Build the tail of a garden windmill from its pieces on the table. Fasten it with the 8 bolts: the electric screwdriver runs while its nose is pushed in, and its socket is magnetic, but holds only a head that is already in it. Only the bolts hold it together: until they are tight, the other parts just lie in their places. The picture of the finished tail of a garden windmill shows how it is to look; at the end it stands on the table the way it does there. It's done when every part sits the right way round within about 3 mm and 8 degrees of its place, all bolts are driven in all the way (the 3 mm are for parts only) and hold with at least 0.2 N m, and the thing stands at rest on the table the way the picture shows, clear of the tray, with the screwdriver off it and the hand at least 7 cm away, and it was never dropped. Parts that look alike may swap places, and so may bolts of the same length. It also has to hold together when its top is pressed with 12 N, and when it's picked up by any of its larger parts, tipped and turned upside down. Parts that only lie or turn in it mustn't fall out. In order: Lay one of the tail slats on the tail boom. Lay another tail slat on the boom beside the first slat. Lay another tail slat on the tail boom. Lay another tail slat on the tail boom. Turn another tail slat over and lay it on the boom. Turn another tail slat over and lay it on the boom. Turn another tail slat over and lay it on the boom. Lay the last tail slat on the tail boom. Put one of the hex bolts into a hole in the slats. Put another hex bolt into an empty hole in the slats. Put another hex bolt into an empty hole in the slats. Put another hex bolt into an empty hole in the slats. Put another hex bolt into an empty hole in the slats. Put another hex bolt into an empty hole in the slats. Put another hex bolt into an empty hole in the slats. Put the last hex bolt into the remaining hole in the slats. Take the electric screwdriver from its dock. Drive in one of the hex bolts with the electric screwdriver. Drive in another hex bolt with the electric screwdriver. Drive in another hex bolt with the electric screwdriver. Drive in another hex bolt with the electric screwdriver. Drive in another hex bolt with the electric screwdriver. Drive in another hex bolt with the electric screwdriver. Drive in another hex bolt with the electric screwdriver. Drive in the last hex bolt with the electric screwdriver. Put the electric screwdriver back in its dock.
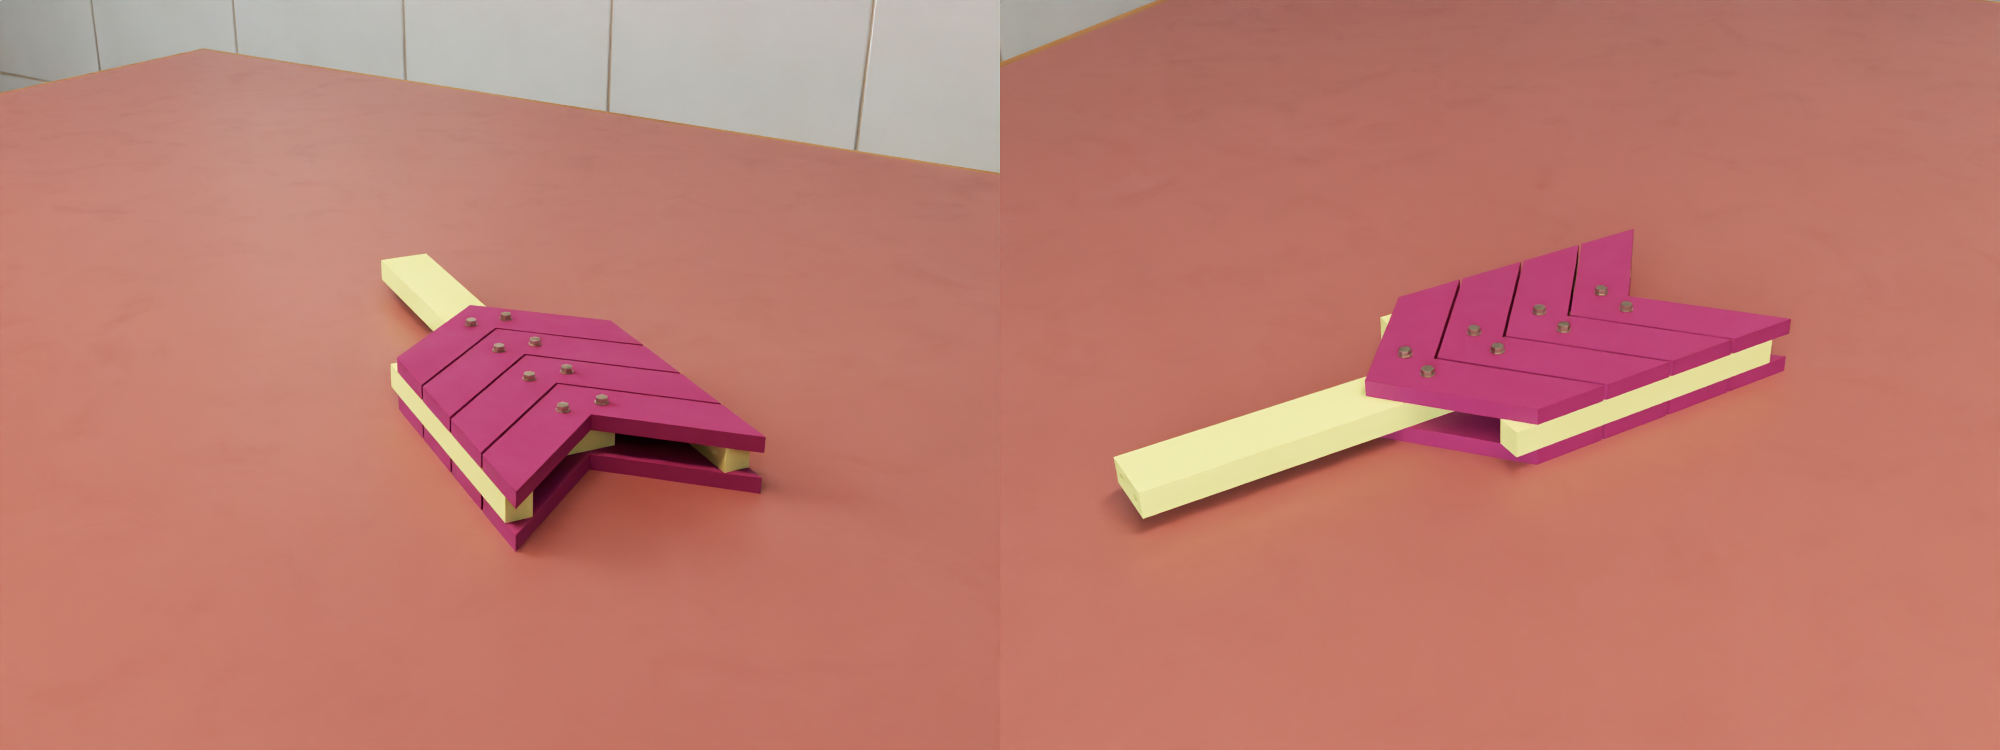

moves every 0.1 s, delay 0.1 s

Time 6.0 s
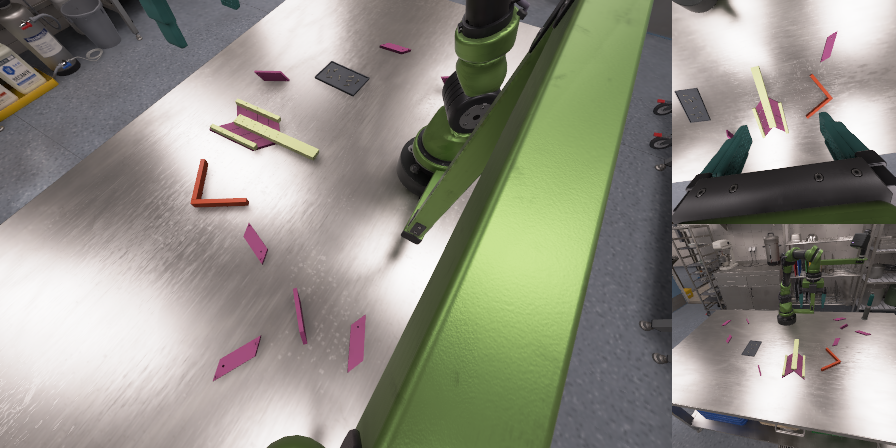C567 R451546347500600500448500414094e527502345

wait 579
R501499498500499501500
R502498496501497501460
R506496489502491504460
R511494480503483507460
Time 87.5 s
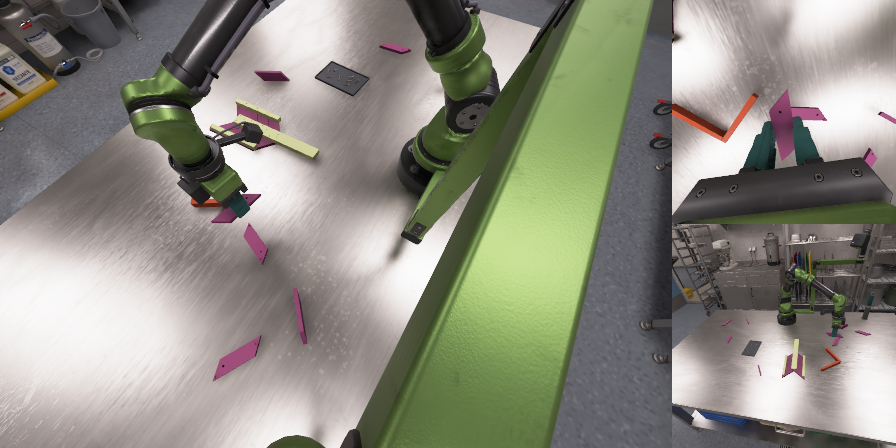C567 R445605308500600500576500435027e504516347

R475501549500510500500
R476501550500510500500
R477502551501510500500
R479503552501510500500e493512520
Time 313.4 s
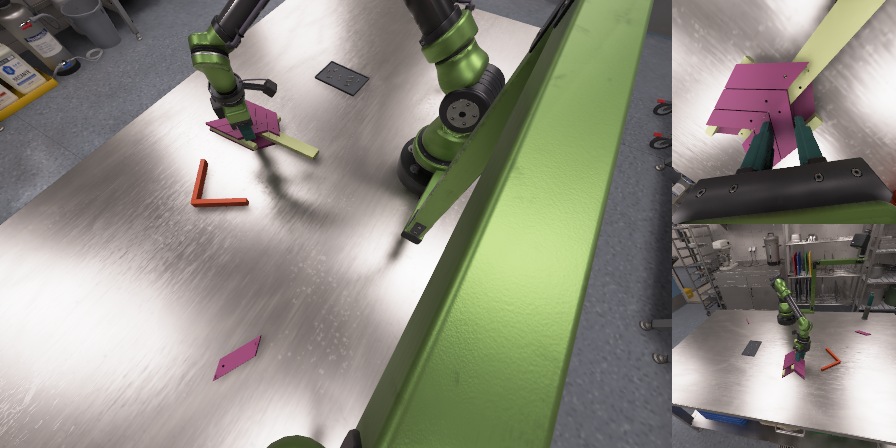C567 R436621371494598519534520408031e505523373

hold
R500500500
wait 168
R500498500
R500495500
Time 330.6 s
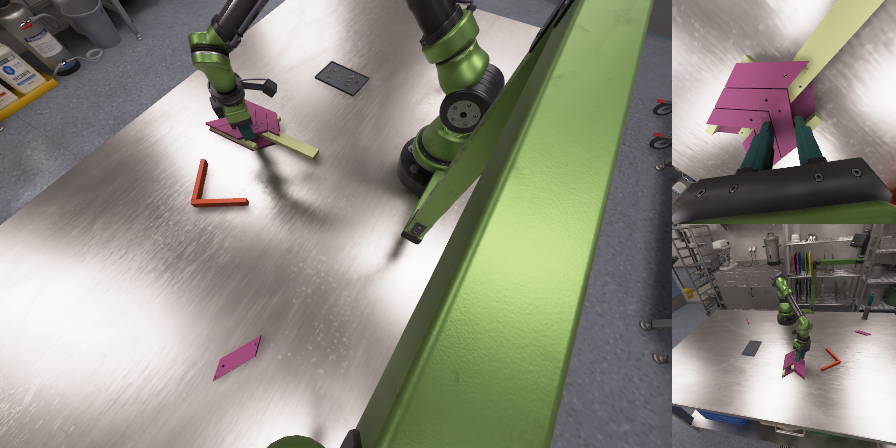C567 R436621372493598519534520408031e505522370

R500489501500498500500
R500484502499495500492
R501482504498488499500
R502484507498481498500
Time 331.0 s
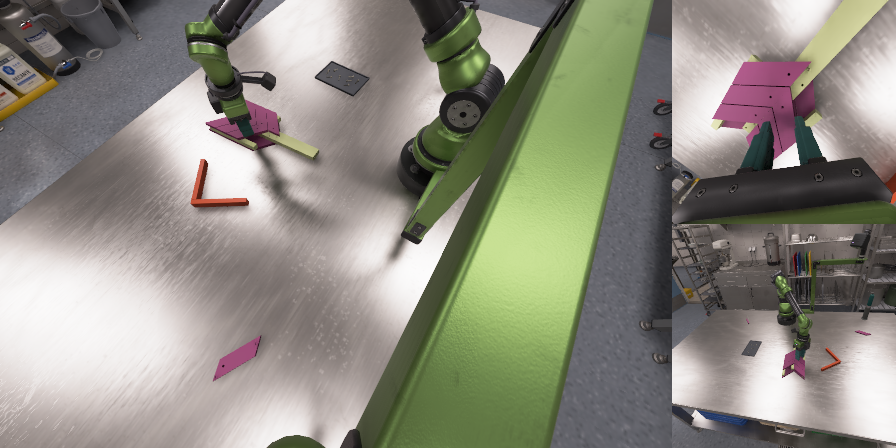C567 R436617372493598518537520409031e507520371

R504488509497474498500
R505492510496468497492
R506494512496464496500
R506495513497462496494
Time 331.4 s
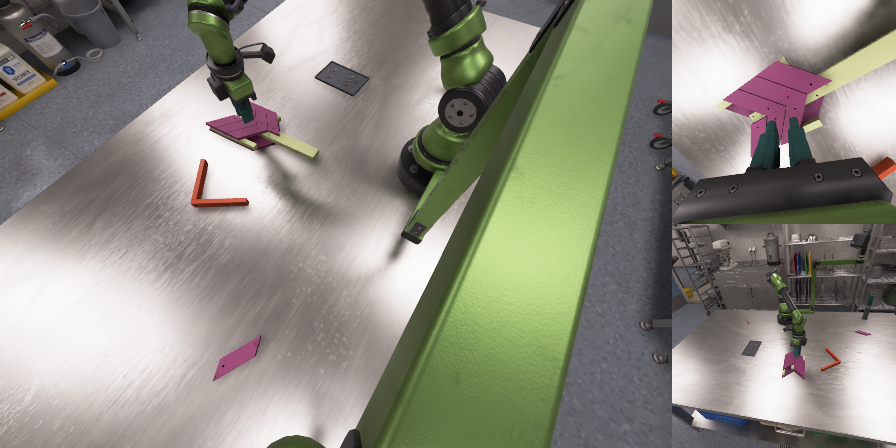C567 R438611375491599511568514428015e512518376

R506497513498462496500
R506498512498463496497
R506500511499465495500
R507503511499467495500e501510514
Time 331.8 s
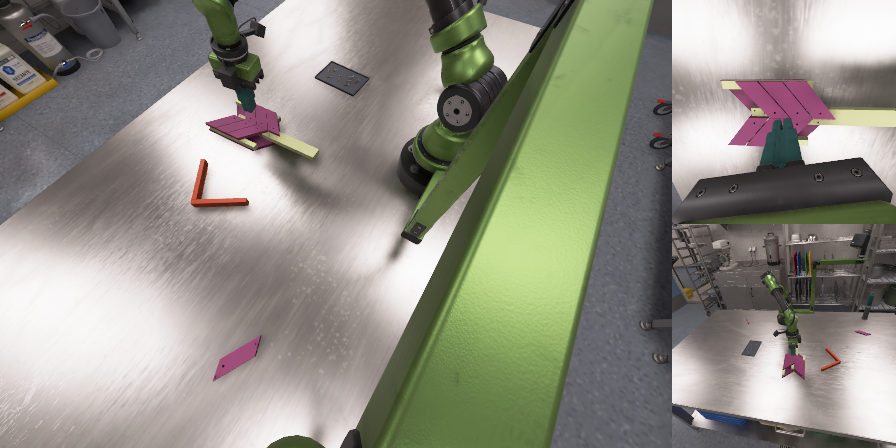C567 R440610381494600503596507474000e515521383

R506505509500472496500
R505507508500479497500
R502506505500488499500
R501504502500495500500
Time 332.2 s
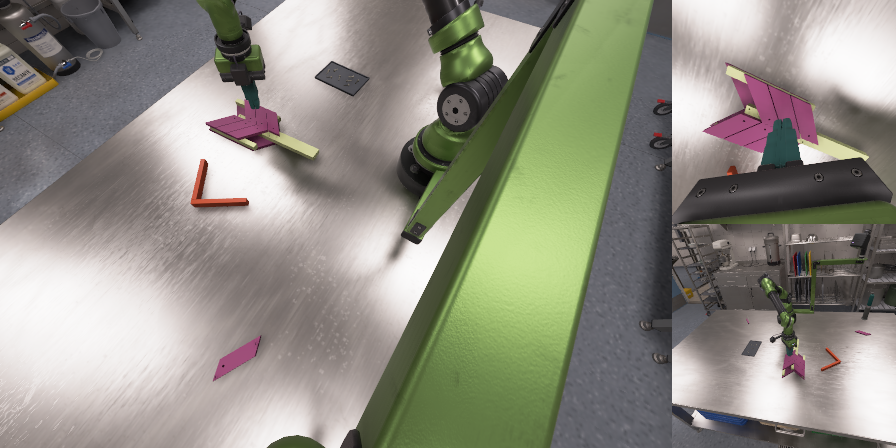C567 R443612385499600501599501515000e515524388

hold
hold
R500500500
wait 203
R500500499
R499499497
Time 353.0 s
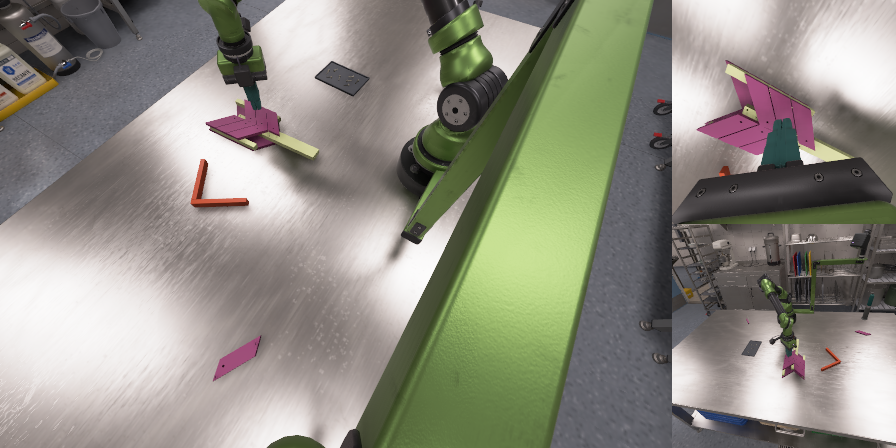C567 R443613385499600501598501519000e515525388

R498497492500502500540
R495494482500505500540
R492492471500508500540
R489490462500510500540
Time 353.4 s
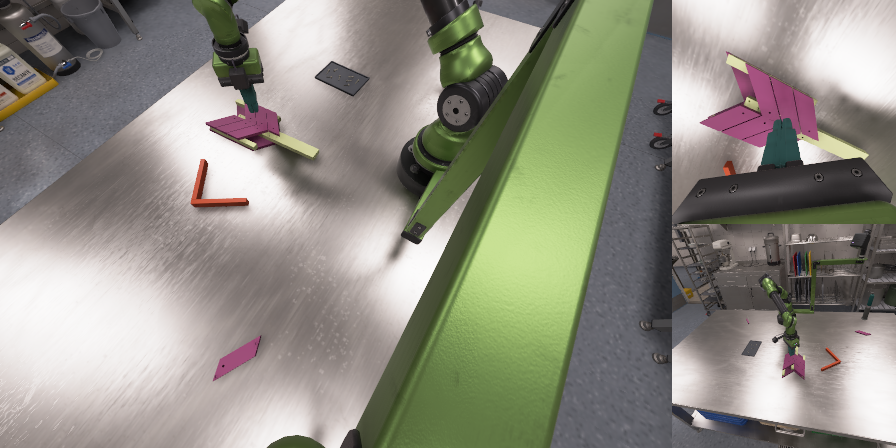C567 R442611380499600501599501514000e514524386

R488490457500512499540
R488491452500513500531
R489493448500513500500
R490494447500513500500e485502479
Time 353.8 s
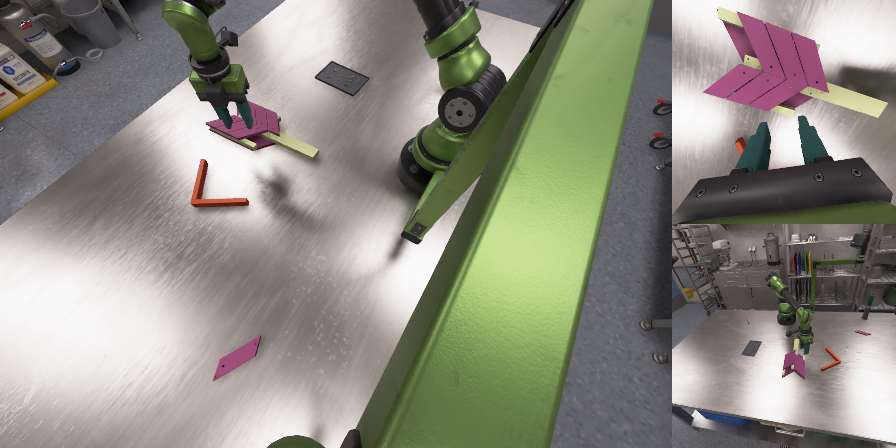C567 R437607360500600501600500496042e509522377

R492496447499513500500
R494498446499513500500
R495498446500513500500
R497499447500512500500
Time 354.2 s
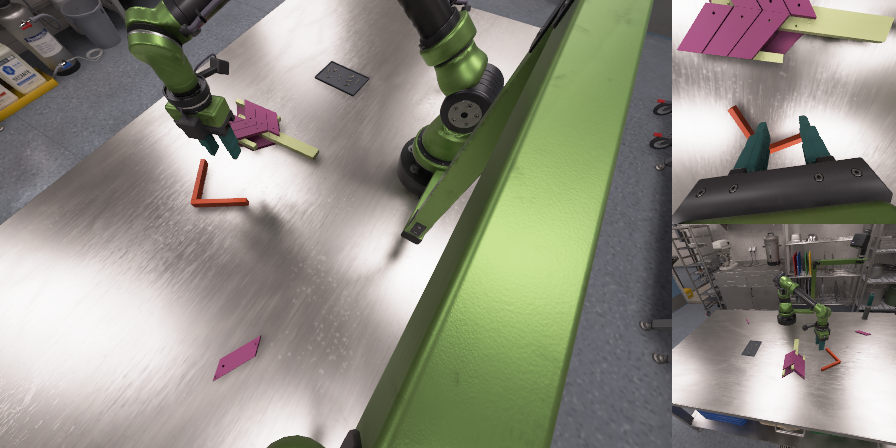C567 R433605337500600501597500477042e502523367

R498500448500512500500
R499501447500513500500
R500501445500513500500
R501502445500513500500
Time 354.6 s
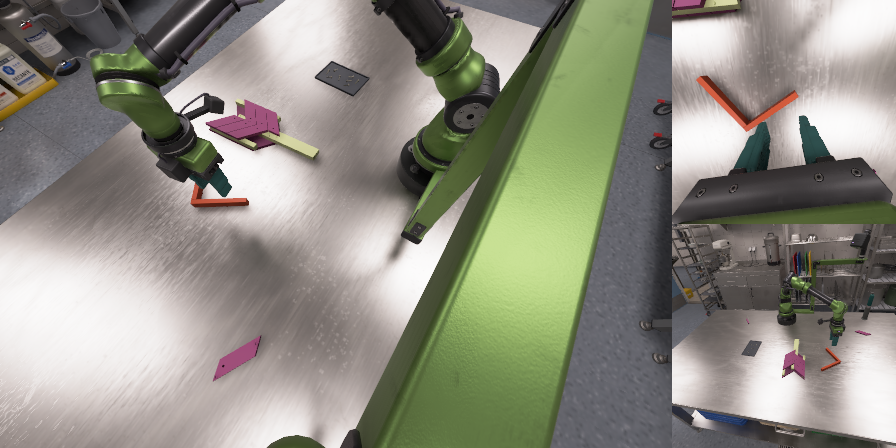C567 R433605315500600501591500459042e497525355

R503503445500513500500
R505503447500512500500
R506504448499511501500
R507505451499511501500e495513472
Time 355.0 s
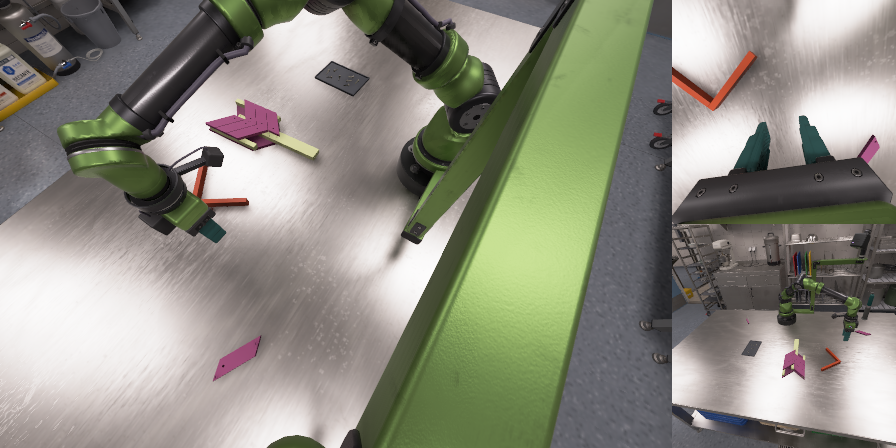C567 R435606291501600501582500443042e493529340

R509506452500511500500
R510507451500511500500
R510508450500512500500
R512510449500512500500
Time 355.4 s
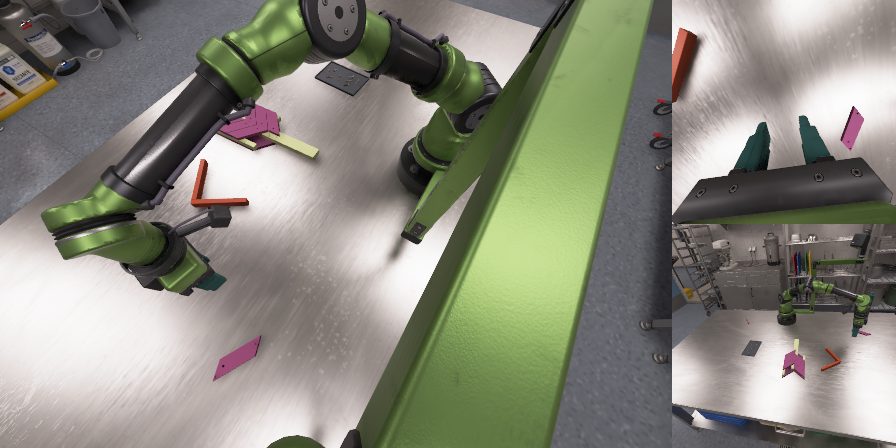C567 R438609270500600501571500430042e492535326

R514512449500512500500
R516513450499512501500
R516514454499511501500e506527468
R514516461500509500500
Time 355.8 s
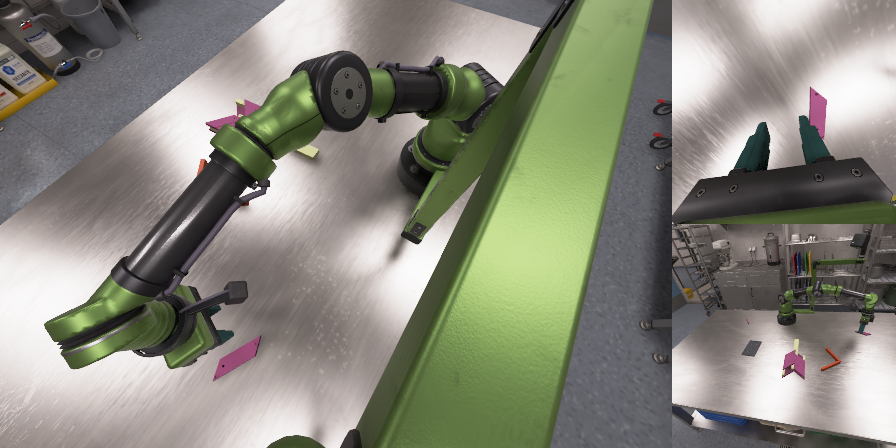C567 R445614249500600501558500418042e494544309

R511517470500507500500e504530478
R507517480499504500500
R503515489499502500500e498519496
R501510495
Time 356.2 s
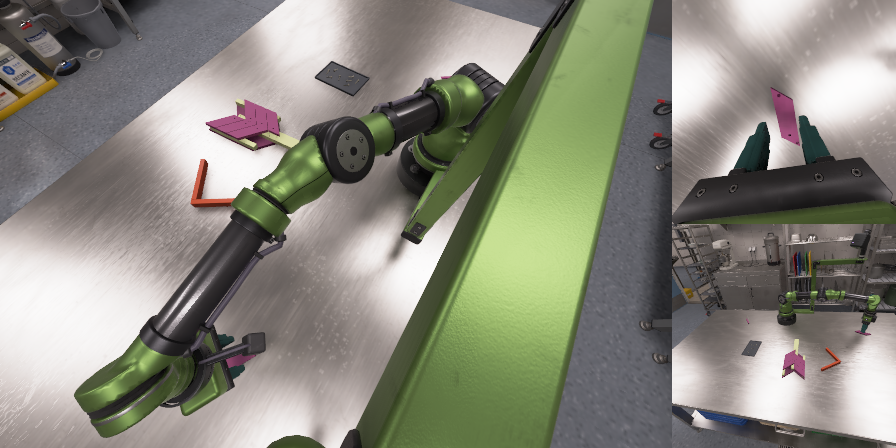C567 R449621238501600500550500413042e495556300

R499505499
hold
R500500500
hold
hold
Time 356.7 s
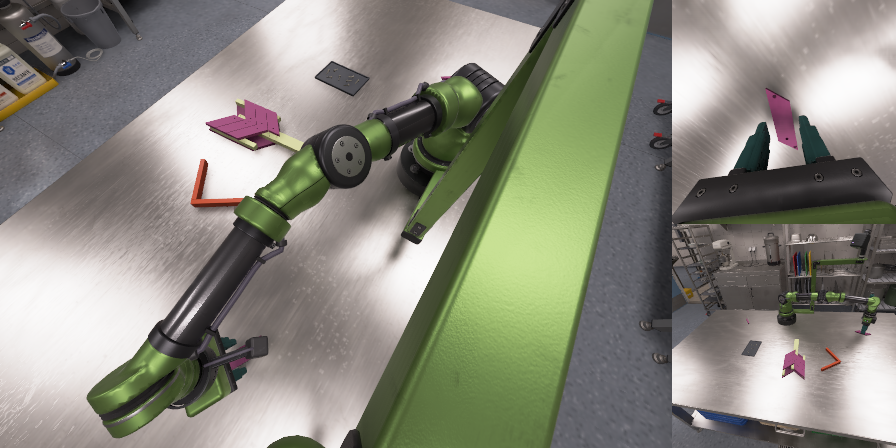C567 R449623237500600500550500413042e495560299

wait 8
R500501500
R500503500
R500507501
R500509501
R500508500
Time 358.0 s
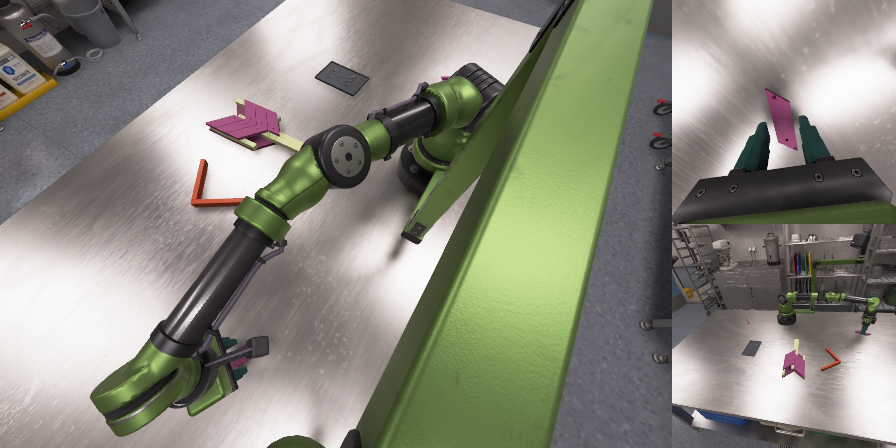C567 R449625237500600500550500413042e495560299

R501506500500500500492
R500503500
hold
hold
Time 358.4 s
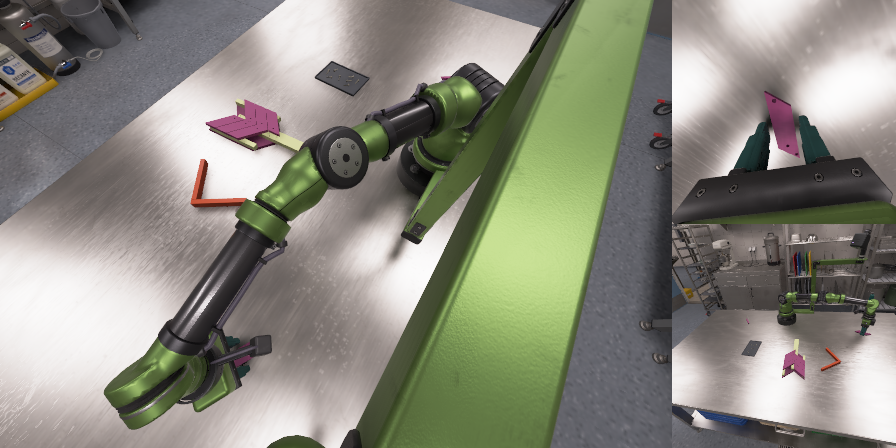C567 R449627237500600500550500413042e494561300

R500500500500500500492
hold
R500500500500500500492
hold
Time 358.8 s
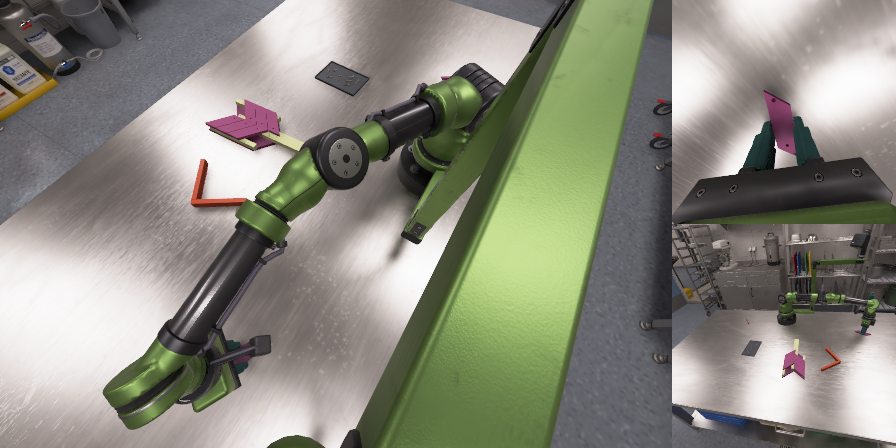C567 R449627237500600500550500413028e494561300

hold
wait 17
R500498500
R500495500
R499488503500501500500
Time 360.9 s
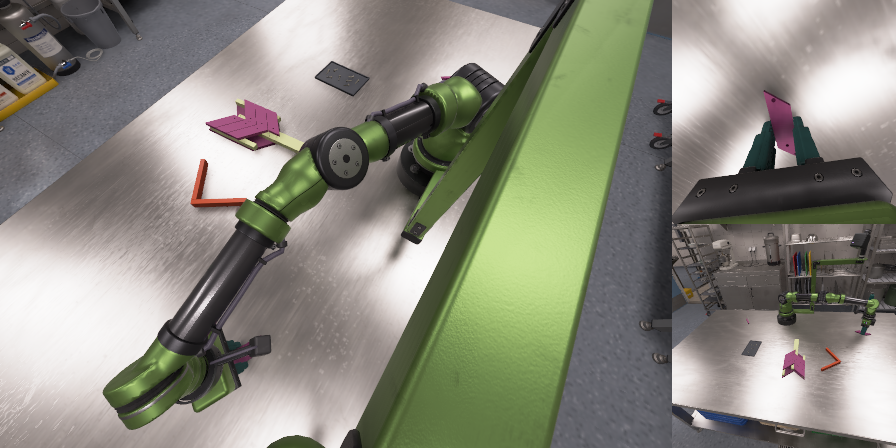C567 R449627237500600500550500413027e494561300

R497482507
R493477517500503500500
R490476528501505500500
R487478537501506500500
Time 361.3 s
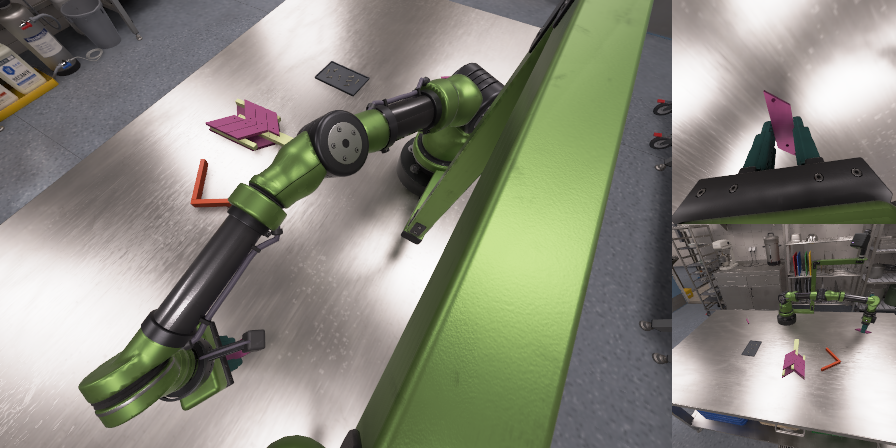C567 R448620241500600500548500412027e493555303

R487483542500507499500
R486487547500508499500
R486489551500508500500
R487491553500508500500
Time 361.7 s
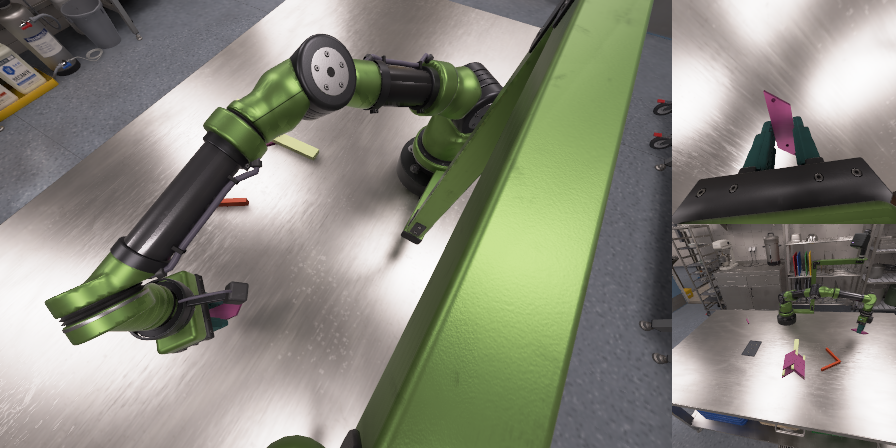C567 R442612258500600500539500408027e489545319

R488492553500509499500
R489495553500509499500e500487540
R491497554501509500500
R493500554501509500500
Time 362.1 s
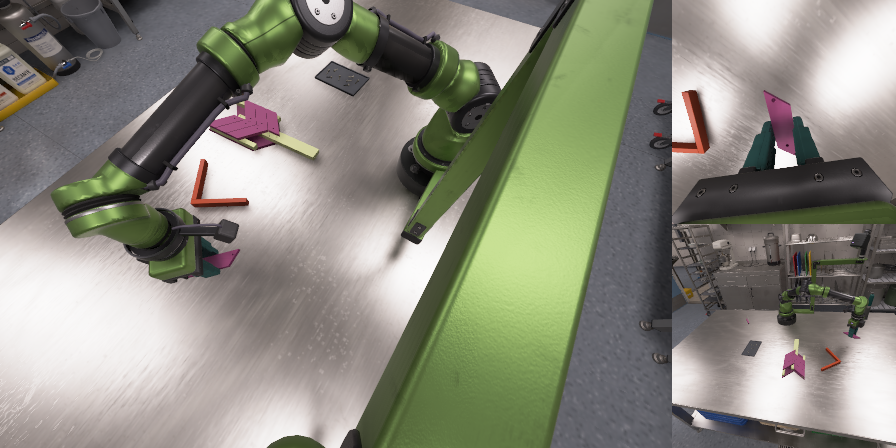C567 R437609281501600499527499404027e489537337

R494503553500509500500
R495507551500509500500
R496510548500508500500e505498531
R498513542500507499500
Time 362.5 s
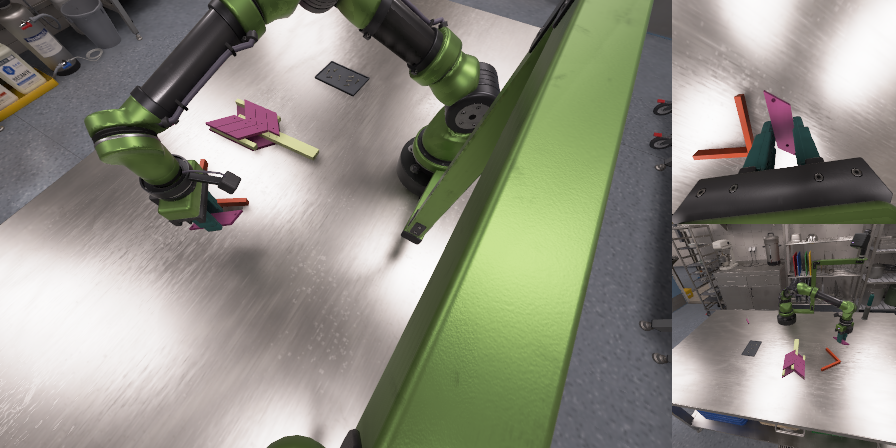C567 R434610304500600500514500401027e491532352

R499517535500506499500
R500518523501504500500
R501516512
R500511504
